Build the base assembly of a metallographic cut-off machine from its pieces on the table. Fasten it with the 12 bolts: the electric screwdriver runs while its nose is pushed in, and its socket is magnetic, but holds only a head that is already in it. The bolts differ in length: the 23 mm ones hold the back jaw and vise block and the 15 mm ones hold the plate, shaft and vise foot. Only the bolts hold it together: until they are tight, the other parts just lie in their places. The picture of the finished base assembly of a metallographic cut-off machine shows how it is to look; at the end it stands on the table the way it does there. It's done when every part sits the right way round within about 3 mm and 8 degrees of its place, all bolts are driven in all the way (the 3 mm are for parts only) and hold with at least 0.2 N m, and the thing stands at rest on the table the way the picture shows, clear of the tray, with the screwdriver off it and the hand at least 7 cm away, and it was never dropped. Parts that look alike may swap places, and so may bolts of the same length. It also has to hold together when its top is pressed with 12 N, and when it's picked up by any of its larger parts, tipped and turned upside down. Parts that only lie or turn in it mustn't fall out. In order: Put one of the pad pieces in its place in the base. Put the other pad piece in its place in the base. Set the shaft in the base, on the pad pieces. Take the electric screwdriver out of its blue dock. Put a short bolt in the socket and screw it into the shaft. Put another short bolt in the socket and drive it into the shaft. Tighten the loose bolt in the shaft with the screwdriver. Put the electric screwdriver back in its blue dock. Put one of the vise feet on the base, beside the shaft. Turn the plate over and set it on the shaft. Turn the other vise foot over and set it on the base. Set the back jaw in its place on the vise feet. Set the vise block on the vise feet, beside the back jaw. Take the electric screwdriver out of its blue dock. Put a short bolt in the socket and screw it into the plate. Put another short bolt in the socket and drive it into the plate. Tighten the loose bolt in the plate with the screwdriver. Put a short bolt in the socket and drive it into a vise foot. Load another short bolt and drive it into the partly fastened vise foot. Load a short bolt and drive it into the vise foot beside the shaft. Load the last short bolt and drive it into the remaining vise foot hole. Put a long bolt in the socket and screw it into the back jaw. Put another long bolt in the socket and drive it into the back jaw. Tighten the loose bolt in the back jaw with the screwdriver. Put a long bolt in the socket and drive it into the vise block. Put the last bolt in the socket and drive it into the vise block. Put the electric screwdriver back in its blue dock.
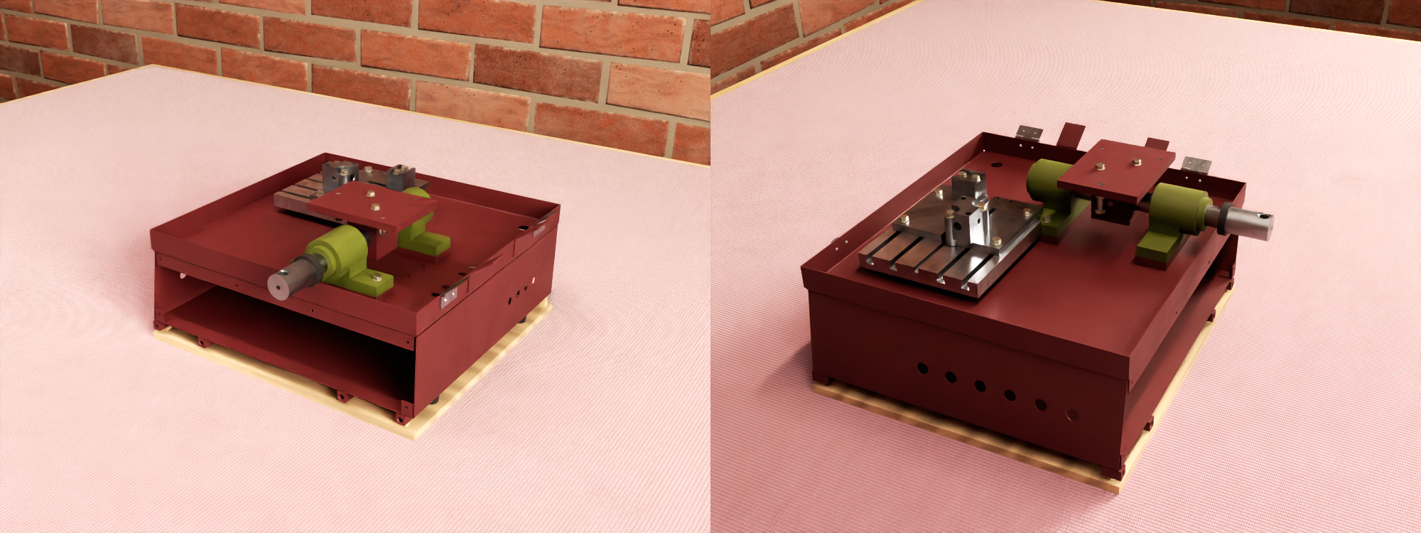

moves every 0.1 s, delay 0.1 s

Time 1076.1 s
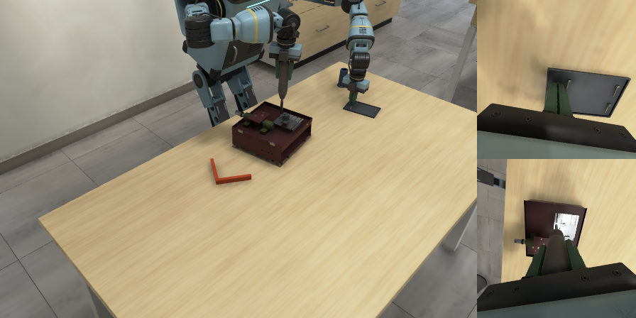C539 R540688604500600500596500473036e465635584 L630757670500600500578500437002e627656732

hold
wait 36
R500500500
R500501500
R500502500
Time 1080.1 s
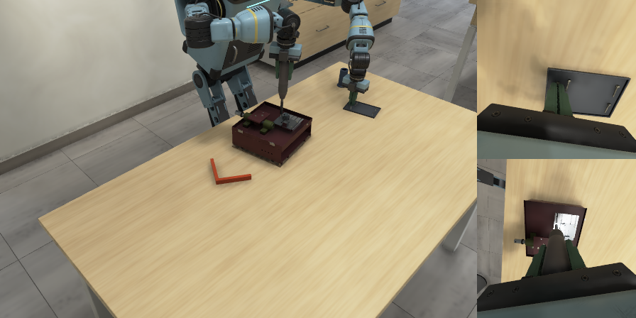C539 R540689604500600500596500473036e465635584 L630757670500600500578500437002e627656732

R500503499
R500503499
R500503499
R500503500
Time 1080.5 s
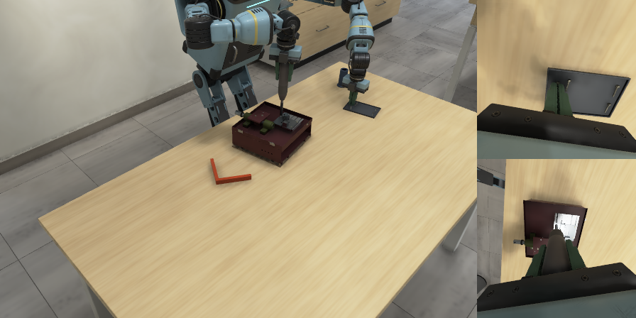C539 R540690604500600500596500473036e465636584 L630757670500600500578500437002e627656732

hold
hold
R499502500
hold
R500502500
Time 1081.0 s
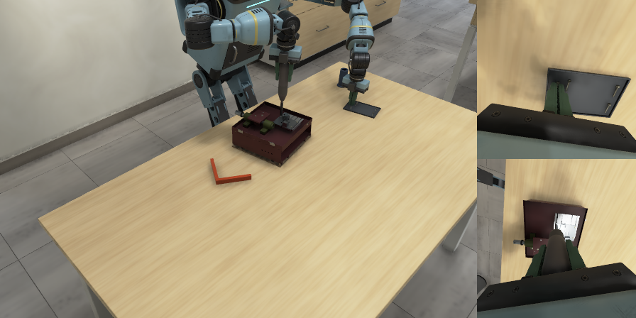C539 R540690604500600500596500473036e465636584 L629757670500600500578500437002e627656732

R500502500
hold
R500503500
hold
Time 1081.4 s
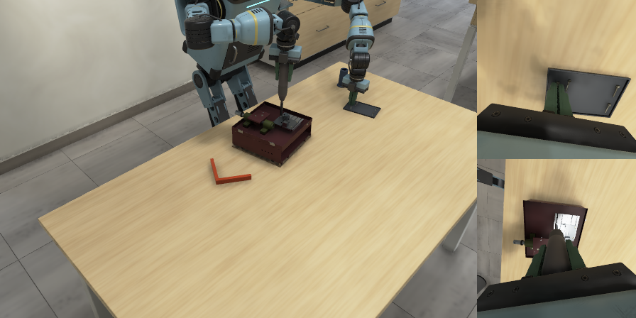C539 R540690604500600500596500473036e465636584 L629757670500600500578500437002e627656732

hold
hold
R500503501
hold
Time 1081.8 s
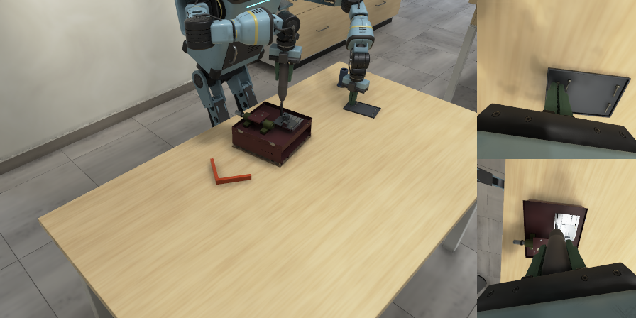C539 R540691604500600500596500473036e465636584 L629757670500600500578500437002e627656732

hold
hold
hold
hold
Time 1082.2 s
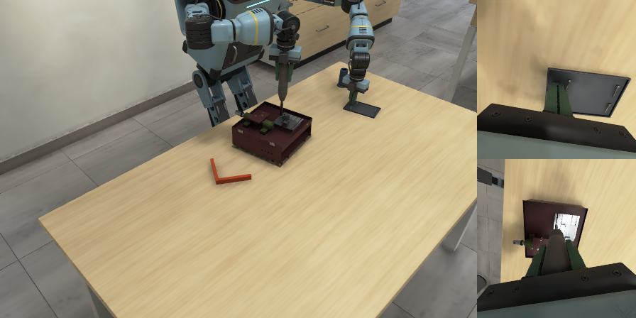C539 R540691604500600499596500473036e465636584 L629757670500600500578500437002e627656732

R499503500
hold
hold
hold
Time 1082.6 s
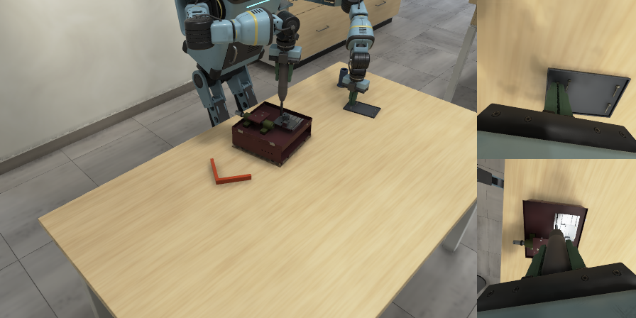C539 R540691604500600499596500473036e465637584 L630757670500600500578500437002e627656732

hold
hold
hold
hold
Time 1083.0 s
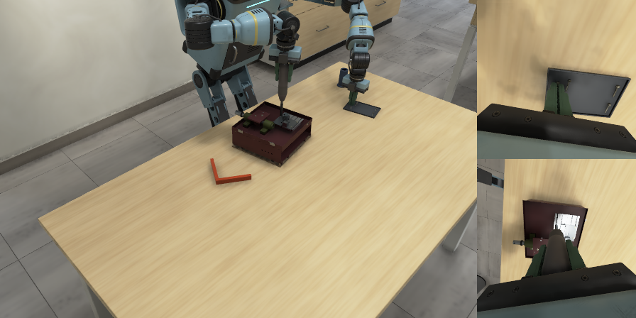C539 R540691604500600500596500473036e465637584 L630757670500600500578500437002e627656732

hold
hold
hold
hold
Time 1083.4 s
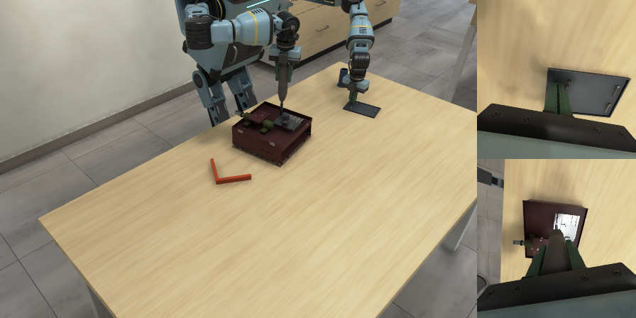C539 R540691604500600500596500473036e465637584 L630757670500600500578500437002e627656732

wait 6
L500493500
R500503500 L499482499499502501500
L493473496496511503500
R499503500 L485470492492523507500
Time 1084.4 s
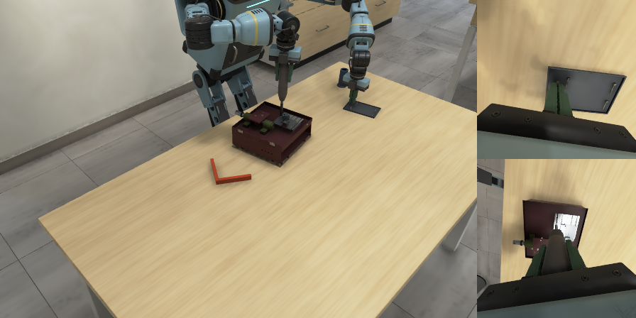C539 R540691604500600500596500473036e465637584 L629753669499600500577500437002e628654733

L481475488488532508500
R500503500 L479484486485536508500
L477491486483537507500
L477491485481537506500
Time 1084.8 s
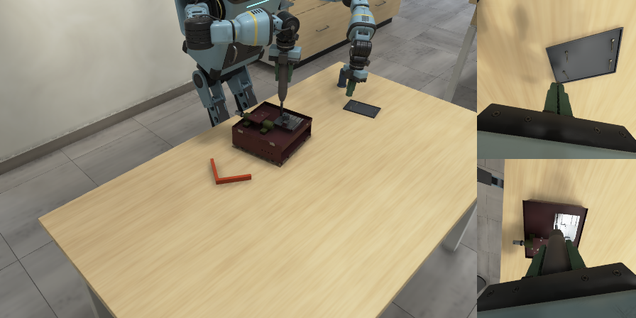C539 R540691604500600500596499473036e465637584 L622742665486598486544494410002e629652740

L477489486478536504500e501511514
R500502501 L477487486476535502500
L477487486474533499500
R500503500 L477489486472532497500
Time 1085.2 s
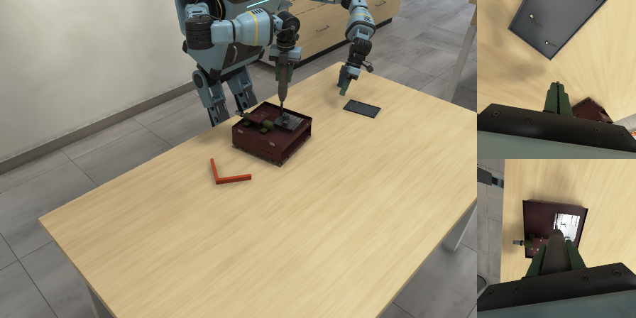C539 R540691604500600499596500473036e465636584 L612738658468589468494465407002e630657746

L478489486471531495500
R499503500 L478488485470530494500
R499503500 L477488485469529494500
L477488487469528493500
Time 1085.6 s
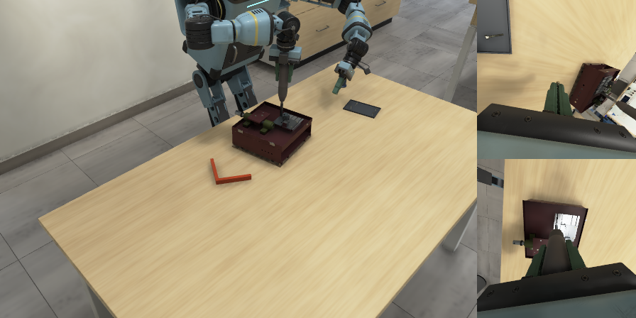C539 R540691604500600499596500473036e465637584 L602732652455574451453433442002e629666752

L478487488468526492500
L477485487467524492500
L476486487465522490500
R499503500 L476487486464520489500
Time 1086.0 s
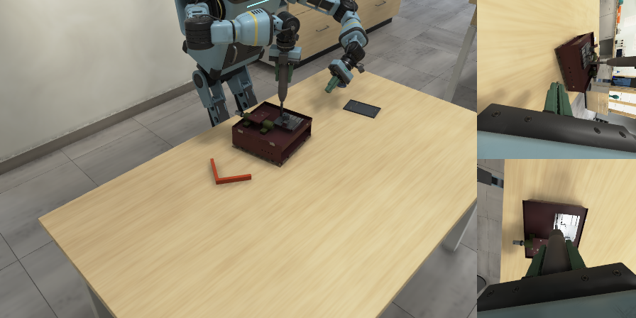C539 R540691604500600500596500473036e465637584 L592726646441554441433426500002e625678754

L477489486463517488500
R500503500 L478490486461514488500
L479490487462511487500
R500503500 L481489488463508487500
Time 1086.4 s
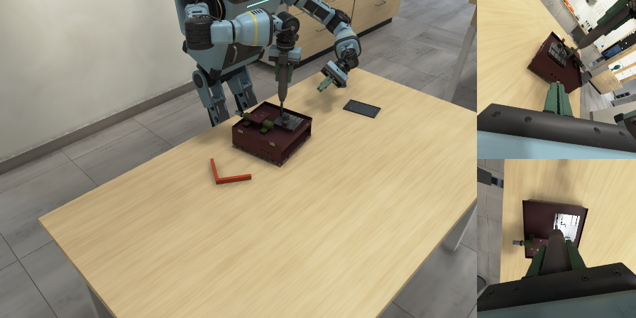C539 R540691604500600500596500473036e465637584 L582721640432530434428454553002e618693753

L484490491469506489500
L488493494477503492500
R500503500 L494495496486502496500
L498499499
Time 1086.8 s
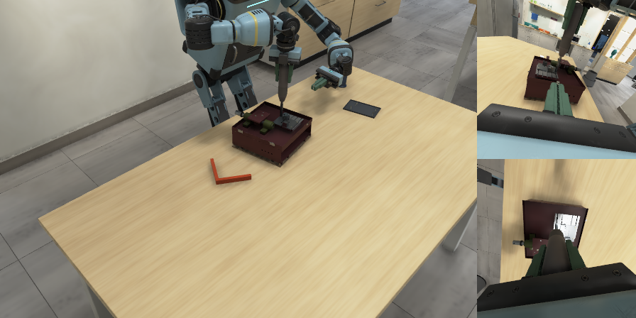C539 R540692604500600500596500473036e465637584 L575717637429510430430495571002e609704752

hold
L500500500
R500503501
R499503501
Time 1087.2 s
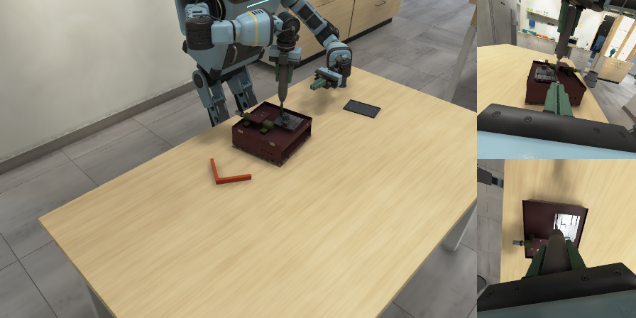C539 R540692604500600500596500473036e465637584 L574716636428508431430499572002e608706751

hold
hold
R500503500
R499504500
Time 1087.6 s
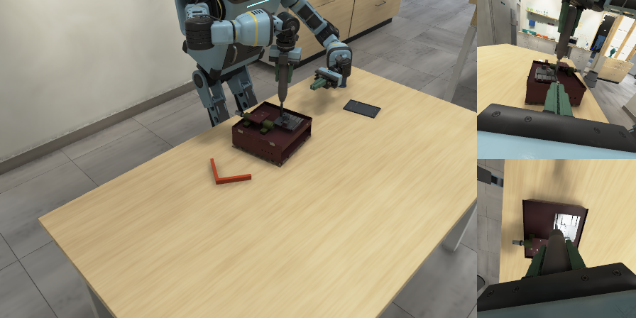C539 R540692605500600499596500473036e465637584 L574716636428508431431499572002e608706751

hold
hold
hold
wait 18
R500495500
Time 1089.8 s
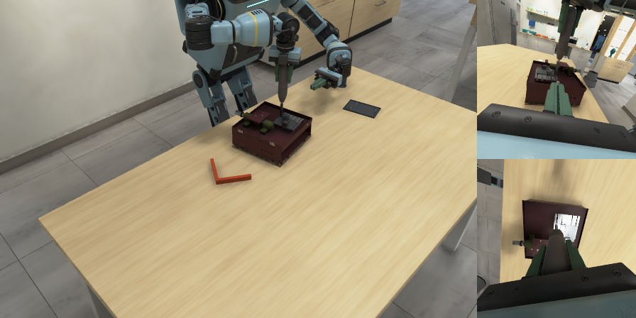C539 R540692604500600499596499473036e465637584 L574716636428508431431499572002e608706751

R500483501
R507473508
R519467518e522480506
R529472527
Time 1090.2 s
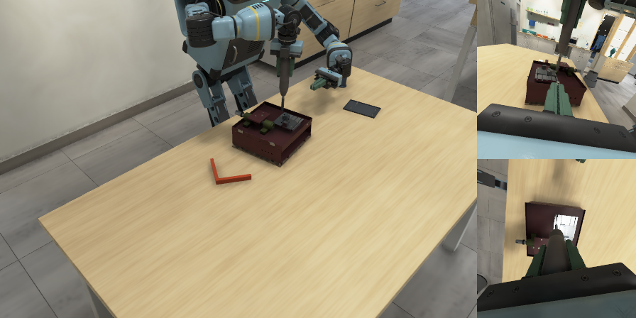C539 R542684607500600500596500473036e467634585 L574716636428508431431499572002e608706751

R535477532
R537481535
R538481536e544485519
R537482535
